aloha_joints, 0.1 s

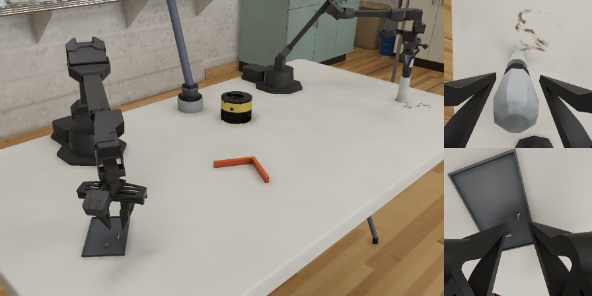R joints -24 32 79 0 70 28, 506 -672 43, 0 0 -100, 79 61 0, 30. L joints -28 36 51 -1 94 -13, 518 716 151, -1 0 -100, 25 -97 -1, 60. Camera 1310 -1138 703, -63 63 -45, 70 71 2
[-0.489, 0.620, 0.895, -0.010, 1.636, -0.233, 0.91, -0.424, 0.556, 1.371, -0.001, 1.218, 0.490, 0.45]

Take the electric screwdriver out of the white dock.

[-0.488, 0.623, 0.895, -0.011, 1.636, -0.232, 0.91, -0.424, 0.556, 1.371, -0.001, 1.218, 0.490, 0.46]
